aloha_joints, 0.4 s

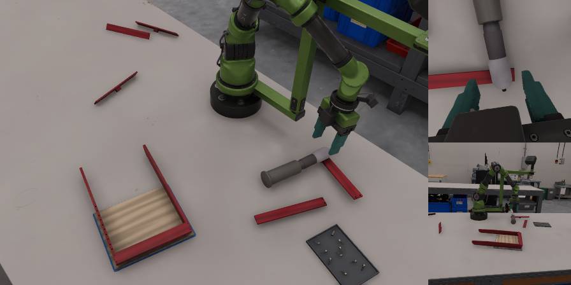R joints -55 26 48 118 -52 63 120, -2 347 78, 15 -5 -99, -24 -97 1, 60. Camera 744 731 910, -45 -51 -73, -75 67 0
[-0.963, 0.453, 0.832, 2.057, -0.900, 1.100, 2.093, 0.64]

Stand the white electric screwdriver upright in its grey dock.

[-0.971, 0.457, 0.829, 2.065, -0.907, 1.084, 2.113, 0.64]
